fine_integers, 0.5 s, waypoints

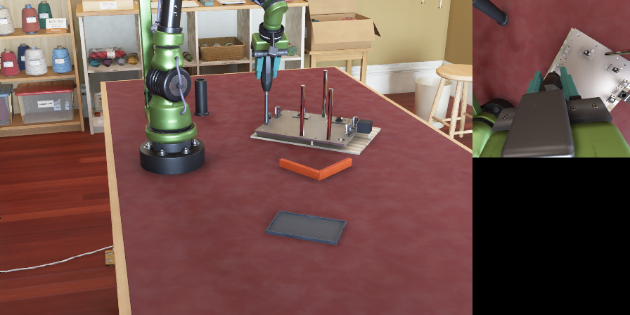R 301 177 179, 0 39 -92, 100 -1 0, 37. Camera -162 -1522 617, 20 91 -37, 98 -22 -1
30083,17670,17866,-20144,-19933,-4001,3673

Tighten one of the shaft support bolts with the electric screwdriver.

30006,17726,17485,-20114,-19897,-3975,2043
